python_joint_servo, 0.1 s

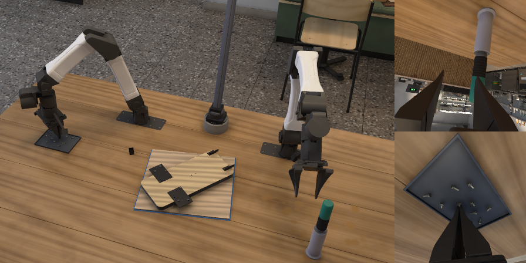R joints -51 16 109 51 99 66, 276 -547 16, -8 -15 -99, 89 -46 0, 1. L joints -14 -11 111 30 89 0, 428 391 191, 75 17 -64, -24 97 -2, 53. Camera 1355 363 1150, -73 -24 -64, -32 95 1
right.servo_j([-0.892, 0.284, 1.906, 0.882, 1.728, 1.155])
right.gripper.move(0.001)
left.servo_j([-0.249, -0.197, 1.938, 0.527, 1.556, 0.009])
left.gripper.move(0.053)

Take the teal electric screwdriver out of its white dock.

right.gripper.move(0.000)
left.servo_j([-0.322, -0.242, 1.972, 0.451, 1.562, 0.006])
left.gripper.move(0.052)
